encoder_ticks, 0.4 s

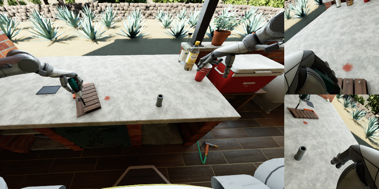R joints 122 101 -113 118 123 -51 -20, 538 -378 281, 0 0 -100, 64 77 0, 104, tips 9 -10 133, 26 112 135, 7 112 136, -11 43 71. L joints 66 93 -66 118 104 -50 9, 565 370 162, -18 -10 -98, -84 53 11, 25, tips 15 -29 133, 25 -68 135, 7 -72 135, -11 -67 131. Torso joints 611. Base. Camera 134 -3 550, 69 -3 -72, -4 -100 0
3436,3198,767,3394,3448,1464,1823,104,9,-10,133,26,112,135,7,112,136,-11,43,71,2794,3109,1296,3389,3226,1484,2151,25,15,-29,133,25,-68,135,7,-72,135,-11,-67,131,611,0,0,2048

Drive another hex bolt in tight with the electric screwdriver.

3436,3198,767,3394,3448,1465,1823,103,9,-10,134,26,112,135,7,112,136,-11,43,70,2751,3158,1283,3491,2996,1601,2264,10,7,-53,125,24,-58,132,7,-60,130,-11,-67,131,611,0,0,2048
